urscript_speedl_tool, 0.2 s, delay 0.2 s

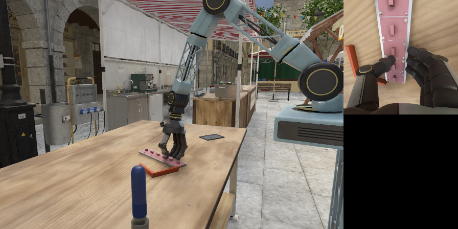R -6 385 1099, -13 99 -11, 75 17 63, 28, tips 0 -26 176, 30 25 178, 0 25 178, -30 26 178. Base. Camera 1177, 0 16 99, 100 0 0

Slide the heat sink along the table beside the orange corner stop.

speedl(in_tool([-0.007, -0.049, 0.013, 0.04, 0.04, 0.22]), a=5)
rq_move(208)
set_thumb([0.000, -0.006, 0.000])
set_index([0.000, 0.000, 0.000])
set_middle([0.000, 0.000, 0.000])
set_ring([0.000, 0.000, 0.000])
set_base([0.000, 0.000, 0.00])
